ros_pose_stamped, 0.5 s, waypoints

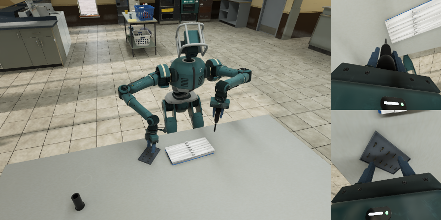R 450 -408 49, 14 -14 -98, 98 17 12, 65. L 500 21 265, 0 0 -100, -50 -87 0, 35. Base. Camera 1366 -572 999, -79 23 -57, 28 96 0
right_pose: {position: {x: 0.4504, y: -0.4078, z: 0.0485}, orientation: {x: 0.644, y: 0.758, z: -0.008, w: 0.101}}
right_gripper: {position: 0.0651}
left_pose: {position: {x: 0.5000, y: 0.0206, z: 0.2648}, orientation: {x: -0.966, y: 0.260, z: 0.001, w: 0.001}}
left_gripper: {position: 0.0346}
base: {forward: 0.0000, left: 0.0000, turn_left: 0.000}

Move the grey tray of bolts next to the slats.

right_pose: {position: {x: 0.4409, y: -0.3948, z: 0.0465}, orientation: {x: 0.888, y: 0.460, z: 0.001, w: 0.017}}
right_gripper: {position: 0.0086}
left_pose: {position: {x: 0.4994, y: 0.0210, z: 0.2658}, orientation: {x: -0.965, y: 0.261, z: 0.000, w: 0.001}}
left_gripper: {position: 0.0000}
base: {forward: -0.0001, left: -0.0002, turn_left: 0.000}
